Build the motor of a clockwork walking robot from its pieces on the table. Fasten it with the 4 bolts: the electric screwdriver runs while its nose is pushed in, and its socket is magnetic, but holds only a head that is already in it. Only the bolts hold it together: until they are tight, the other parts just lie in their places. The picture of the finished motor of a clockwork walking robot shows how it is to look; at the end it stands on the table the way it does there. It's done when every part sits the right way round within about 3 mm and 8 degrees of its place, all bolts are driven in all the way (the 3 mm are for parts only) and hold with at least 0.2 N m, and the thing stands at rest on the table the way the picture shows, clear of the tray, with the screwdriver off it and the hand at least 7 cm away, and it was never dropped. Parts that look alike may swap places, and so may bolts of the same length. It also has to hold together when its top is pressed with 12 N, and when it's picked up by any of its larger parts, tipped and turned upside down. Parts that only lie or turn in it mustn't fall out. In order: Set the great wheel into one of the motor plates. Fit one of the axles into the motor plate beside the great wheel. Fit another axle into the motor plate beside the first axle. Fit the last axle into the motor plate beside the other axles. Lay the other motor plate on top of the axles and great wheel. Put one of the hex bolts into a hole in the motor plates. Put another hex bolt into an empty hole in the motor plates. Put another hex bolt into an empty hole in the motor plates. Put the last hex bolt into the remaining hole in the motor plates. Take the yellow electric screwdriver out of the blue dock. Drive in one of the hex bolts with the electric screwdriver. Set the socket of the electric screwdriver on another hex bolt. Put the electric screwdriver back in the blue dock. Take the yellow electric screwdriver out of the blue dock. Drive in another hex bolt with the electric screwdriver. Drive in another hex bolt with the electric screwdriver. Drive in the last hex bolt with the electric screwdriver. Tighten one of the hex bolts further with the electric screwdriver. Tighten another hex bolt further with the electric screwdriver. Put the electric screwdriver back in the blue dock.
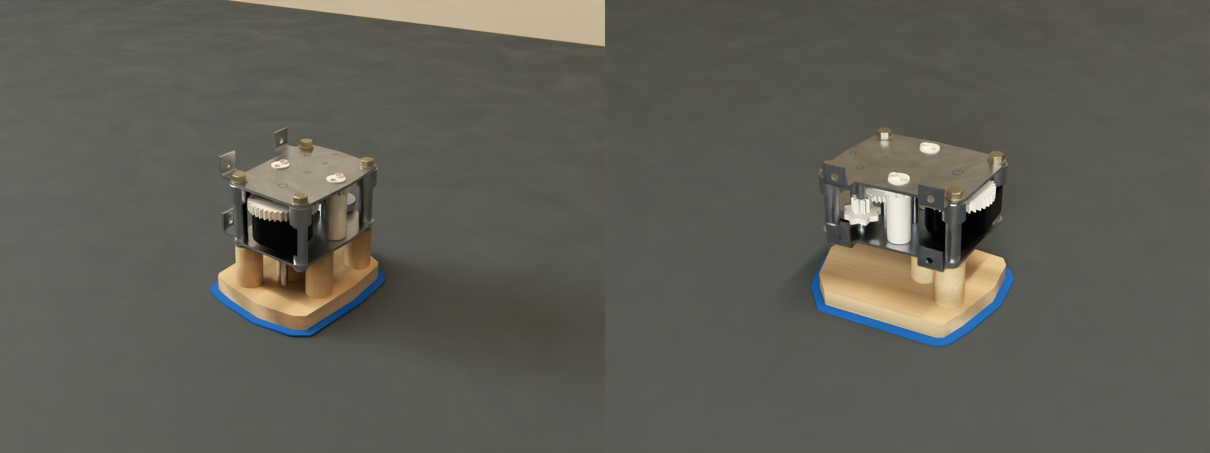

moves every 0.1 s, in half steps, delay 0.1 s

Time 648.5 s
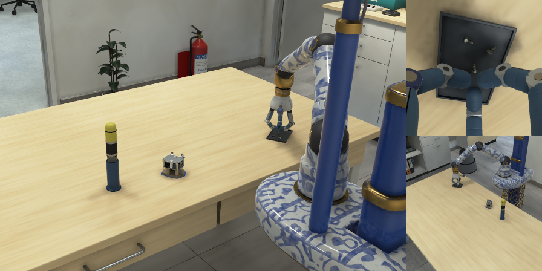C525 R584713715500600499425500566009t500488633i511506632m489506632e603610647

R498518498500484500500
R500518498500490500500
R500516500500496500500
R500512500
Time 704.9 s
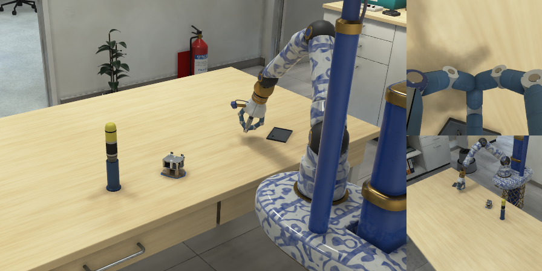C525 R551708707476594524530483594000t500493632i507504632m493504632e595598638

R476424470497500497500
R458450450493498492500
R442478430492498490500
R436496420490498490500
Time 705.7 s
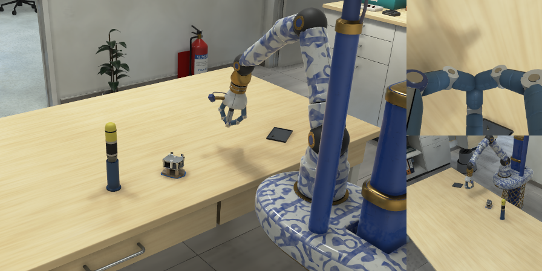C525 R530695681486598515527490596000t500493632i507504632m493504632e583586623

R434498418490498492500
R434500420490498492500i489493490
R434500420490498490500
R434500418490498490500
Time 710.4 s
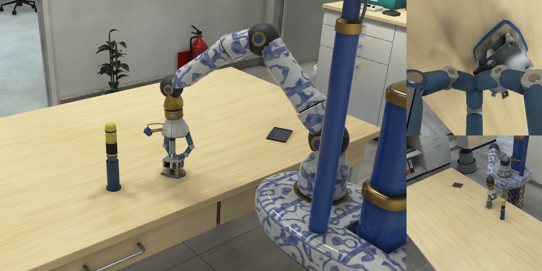C525 R487702627509599492524506597000t500493632i507504632m493504632e548596615

R502500500
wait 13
Rt500508495
hold
hold
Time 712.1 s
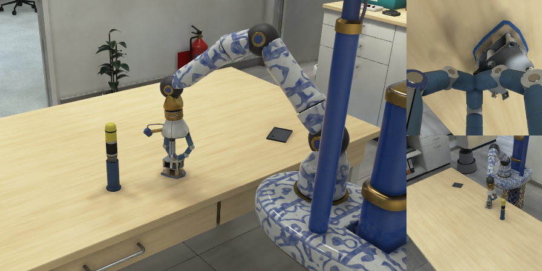C525 R487702627508599492524506597000t500493632i507504632m493504632e548596615

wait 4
Ri488493488
hold
hold
R500502500
R500506500
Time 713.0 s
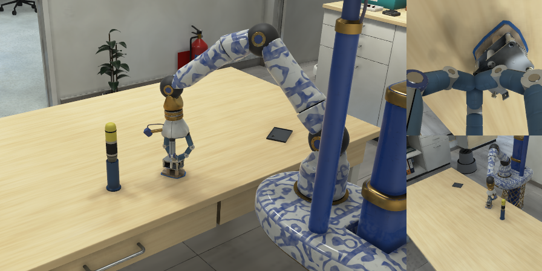C525 R487702627508599492524506597000t500493632i507504632m493504632e548596615

R500506500
hold
hold
hold
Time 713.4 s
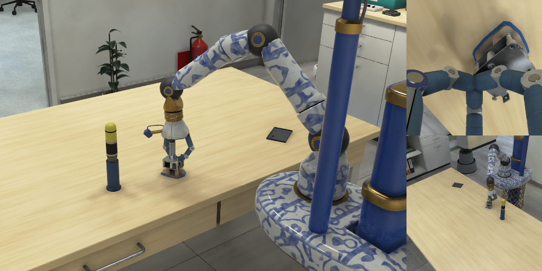C525 R487703627509599492524506597000t500493632i507504632m493504632e548597615

hold
hold
hold
hold
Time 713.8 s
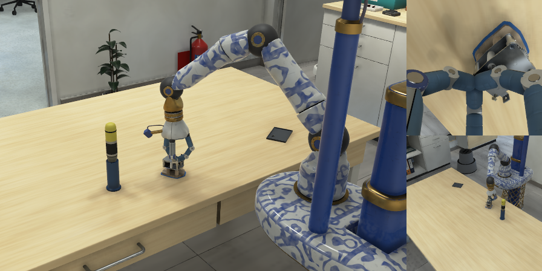C525 R487703627508599492524506597000t500493632i507504632m493504632e548597615

hold
hold
hold
hold
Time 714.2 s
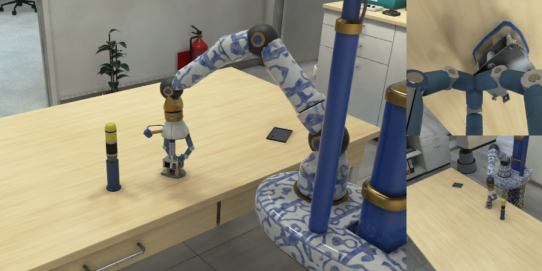C525 R487703627508599492524506597000t500493632i507504632m493504632e548597615

hold
hold
hold
hold
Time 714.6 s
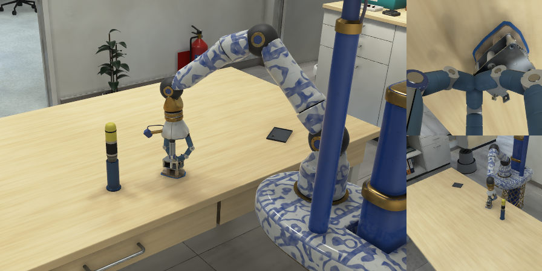C525 R487703627508599492524506597000t500493632i507504632m493504632e548597615

hold
hold
hold
hold
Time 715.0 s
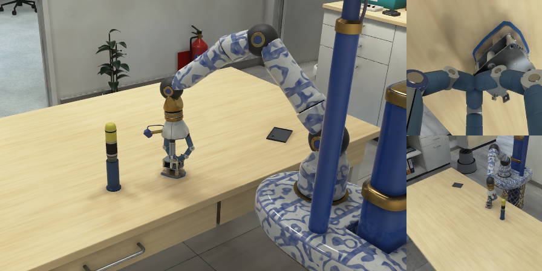C525 R487703627508599492524506597000t500493632i507504632m493504632e548597615

hold
hold
hold
R500500500t500506495i490493490m508494493
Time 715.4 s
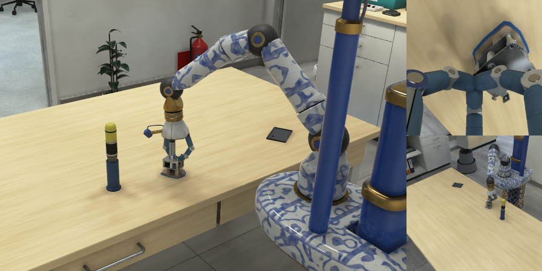C525 R487703627508599492524506597000t500493632i507504632m493504632e548597615

R500502500t500504497i492495493m506496496
R500504498t500503498i494496494m504497497
R500504498t500502499i495496495m503497498
Ri496497496m502498498
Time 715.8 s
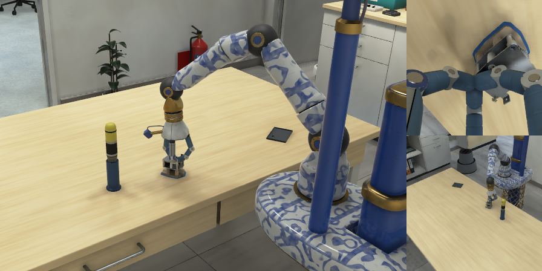C525 R487704626508599492524506597000t500493632i507504632m493504632e548597615

Rt500501499m502498499
Rm501499499
Rt500501500i497498497
Rm501500500
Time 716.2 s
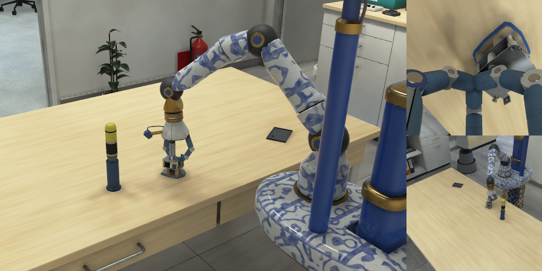C525 R487704626508599492524506597000t500493632i507504632m493504632e548597615

Ri498499498
hold
R500502500
Rt500500499
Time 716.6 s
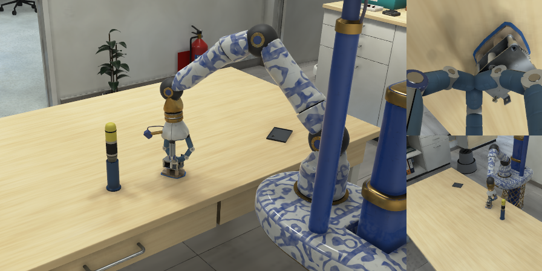C525 R487704626508599492524506597000t500493632i507504632m493504632e548597615

hold
hold
hold
Rt500501500
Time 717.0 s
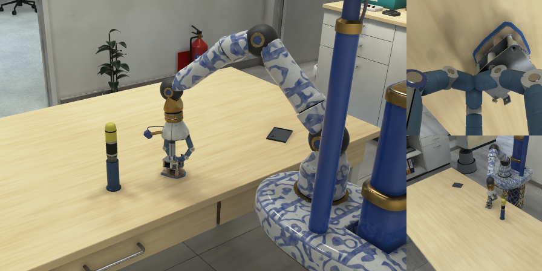C525 R487704626508599492524505597000t500492632i507504632m493504632e548597615

Ri499499499
R500500500
hold
hold
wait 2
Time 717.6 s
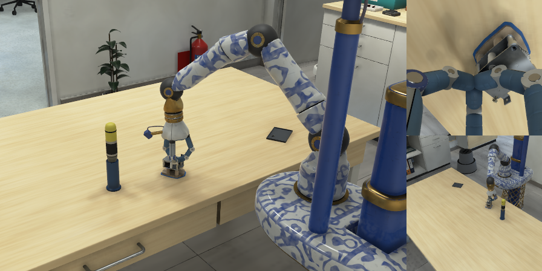C525 R487704626508599492524506597000t500493632i507504632m493504632e548597615

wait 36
Rt500502498i497498497m503499498
R500498500
Rt500501499i498499499m502499499
Rt500500501i499500500m500500501
